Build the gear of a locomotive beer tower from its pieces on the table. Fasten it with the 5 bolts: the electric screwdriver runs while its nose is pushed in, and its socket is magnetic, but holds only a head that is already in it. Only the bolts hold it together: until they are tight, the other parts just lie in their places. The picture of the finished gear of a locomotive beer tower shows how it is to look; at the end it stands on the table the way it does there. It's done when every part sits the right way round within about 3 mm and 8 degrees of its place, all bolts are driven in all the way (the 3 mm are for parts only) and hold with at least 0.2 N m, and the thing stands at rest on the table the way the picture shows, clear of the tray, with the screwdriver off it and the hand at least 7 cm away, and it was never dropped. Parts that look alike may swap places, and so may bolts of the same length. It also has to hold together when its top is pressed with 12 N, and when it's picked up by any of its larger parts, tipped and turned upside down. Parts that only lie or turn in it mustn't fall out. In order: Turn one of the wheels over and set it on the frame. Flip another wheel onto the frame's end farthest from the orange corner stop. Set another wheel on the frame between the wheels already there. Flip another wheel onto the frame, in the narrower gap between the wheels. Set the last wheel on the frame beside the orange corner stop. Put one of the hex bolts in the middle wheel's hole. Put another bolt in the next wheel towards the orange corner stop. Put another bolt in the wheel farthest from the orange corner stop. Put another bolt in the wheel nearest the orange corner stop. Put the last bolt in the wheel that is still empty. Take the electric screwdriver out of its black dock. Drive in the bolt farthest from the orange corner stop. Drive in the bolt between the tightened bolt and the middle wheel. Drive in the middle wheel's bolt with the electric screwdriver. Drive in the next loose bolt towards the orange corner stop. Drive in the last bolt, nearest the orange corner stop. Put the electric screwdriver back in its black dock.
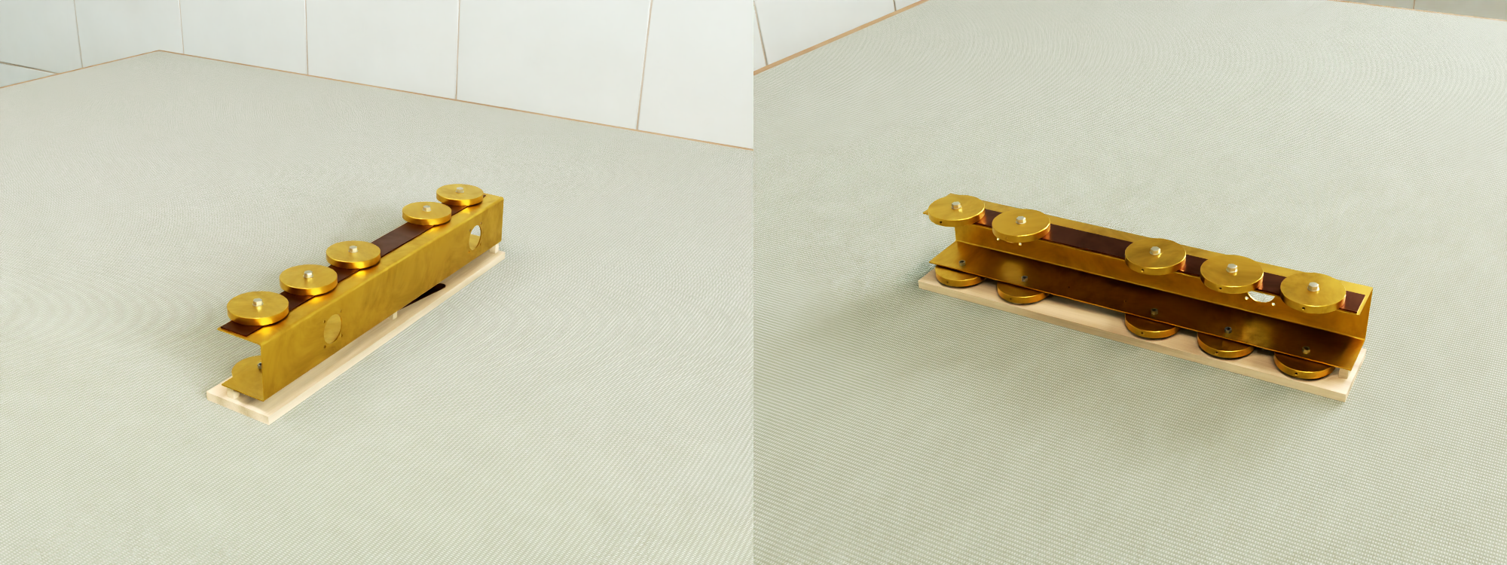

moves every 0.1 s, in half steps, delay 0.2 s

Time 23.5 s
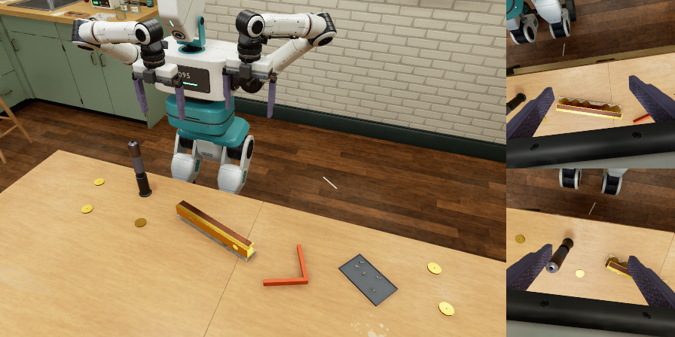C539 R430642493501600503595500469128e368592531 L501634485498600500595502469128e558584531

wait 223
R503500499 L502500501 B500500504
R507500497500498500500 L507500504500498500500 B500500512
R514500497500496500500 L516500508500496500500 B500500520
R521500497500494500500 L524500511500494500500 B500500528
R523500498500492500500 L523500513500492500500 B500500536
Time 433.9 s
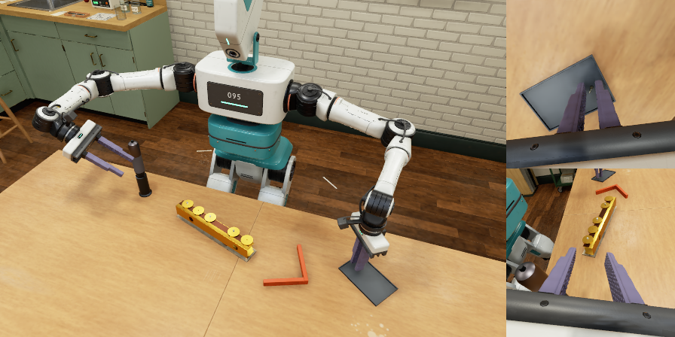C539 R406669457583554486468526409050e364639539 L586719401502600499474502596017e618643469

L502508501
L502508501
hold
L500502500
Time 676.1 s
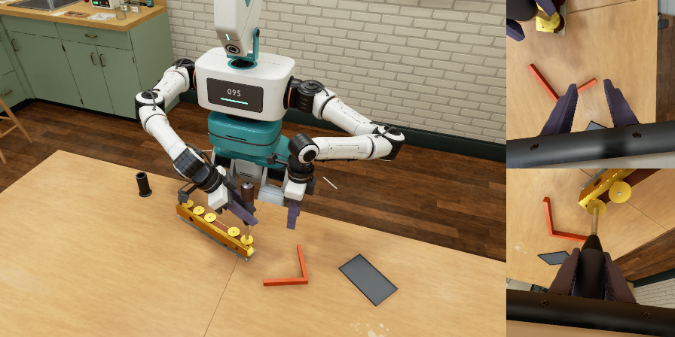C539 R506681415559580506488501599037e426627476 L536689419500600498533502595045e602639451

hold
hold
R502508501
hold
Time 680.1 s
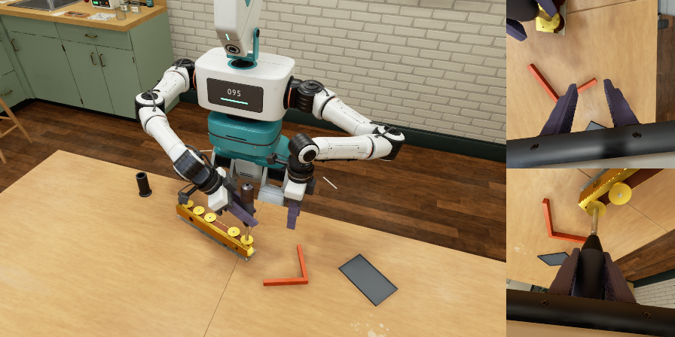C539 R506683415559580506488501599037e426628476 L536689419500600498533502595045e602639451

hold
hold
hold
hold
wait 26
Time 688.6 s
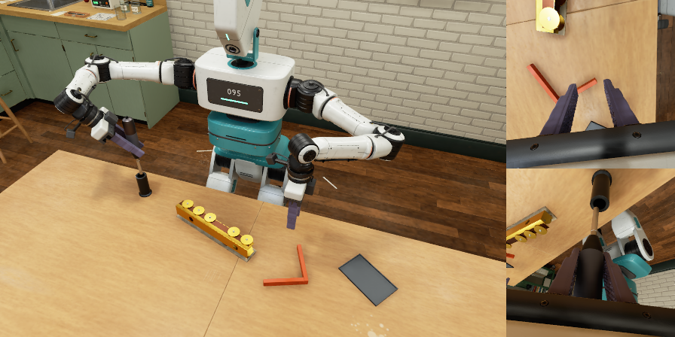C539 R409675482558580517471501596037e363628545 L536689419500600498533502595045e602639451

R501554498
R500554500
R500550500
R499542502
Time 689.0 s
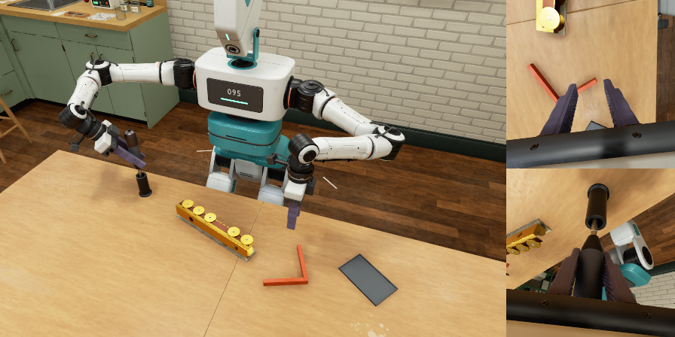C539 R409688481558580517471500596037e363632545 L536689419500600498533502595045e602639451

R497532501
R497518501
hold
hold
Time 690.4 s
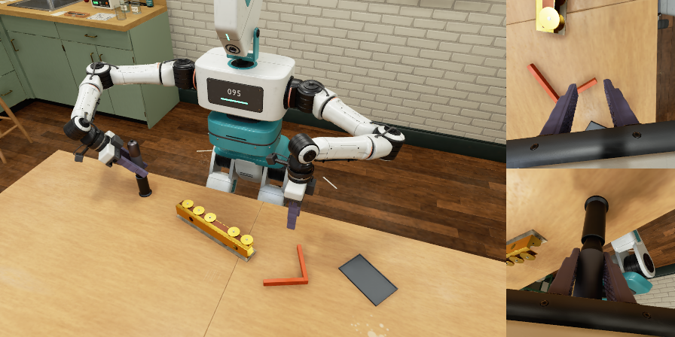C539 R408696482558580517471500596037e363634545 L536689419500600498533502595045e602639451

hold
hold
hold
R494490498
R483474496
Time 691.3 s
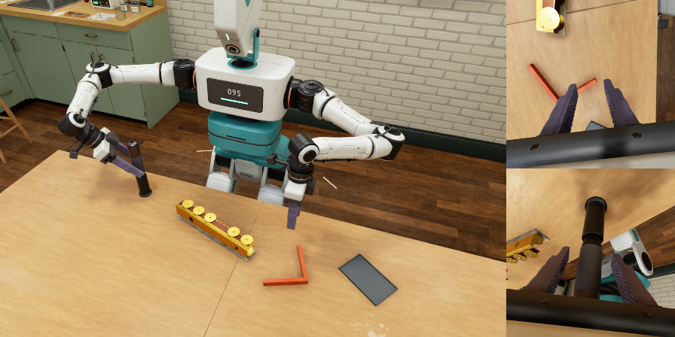C539 R403689480558580517471501596072e363631544 L536689419500600498533502595045e602638451

R464456488
R472462491
R486480496
hold
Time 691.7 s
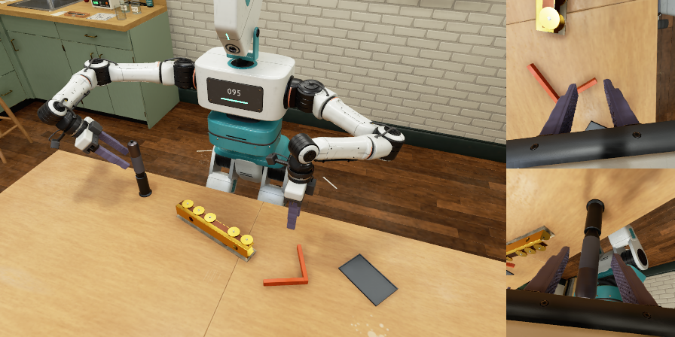C539 R395678478558580517471501596072e364628541 L536689419500600498532502595045e602639451

R500500500
hold
hold
hold
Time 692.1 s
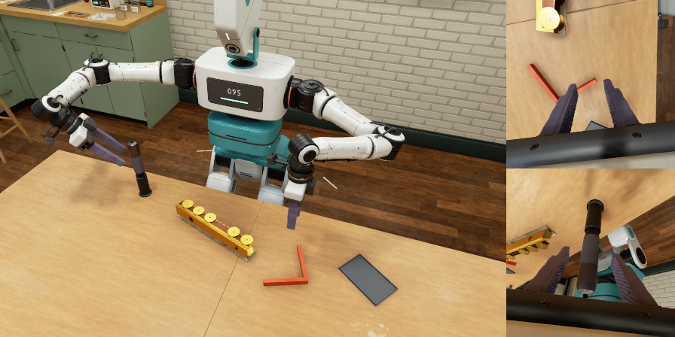C539 R394676477558580517471501596072e364628541 L536689419500600498533502595045e602639451

hold
hold
hold
hold
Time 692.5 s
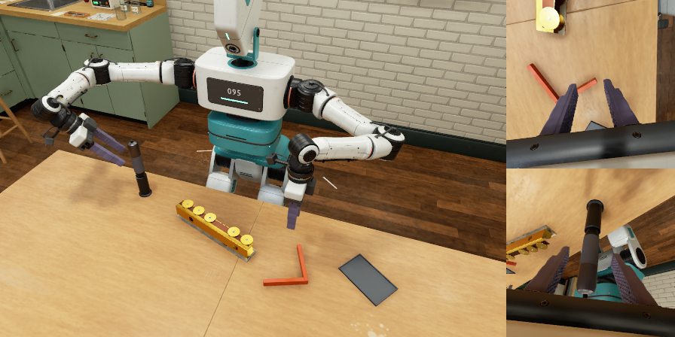C539 R394676477558580517471501596072e364628541 L536689419500600498533502595045e602639451

hold
hold
hold
hold
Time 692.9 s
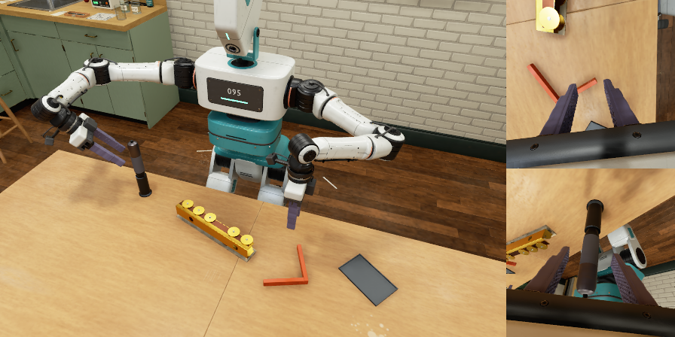C539 R394676477558580517471501596072e364628541 L536689419500600498533502595045e602639451

done
